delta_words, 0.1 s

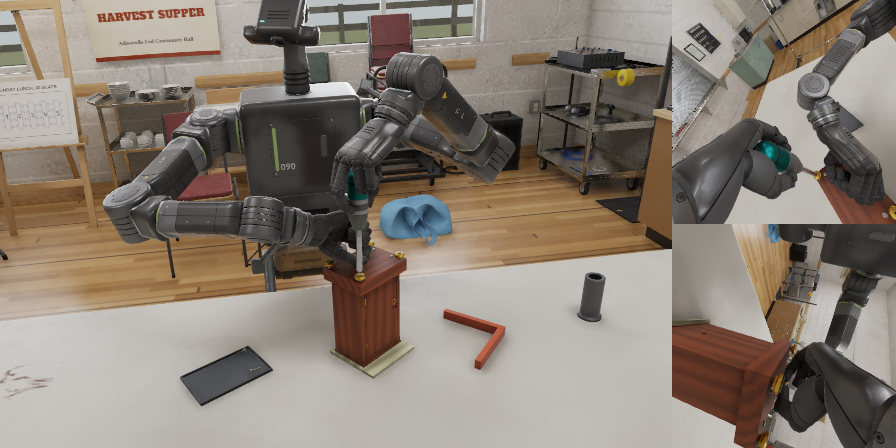R 41 452 870, 83 50 -26, 29 1 96, 0, tips 17 37 106, 18 57 108, 6 44 74, -10 40 66, -21 39 59. L 20 315 812, -3 100 -3, 79 5 61, 27, tips 15 -27 124, 24 -68 125, 6 -70 125, -11 -42 56, -22 -42 51. Base. Camera 654, -2 40 92, 100 5 0

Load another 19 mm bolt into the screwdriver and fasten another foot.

R right 0t500500500i500499500m500500499r500500500l500501499 L down 1 close 15t502485496i499507498m500507497r500500500l501500501 B500500500
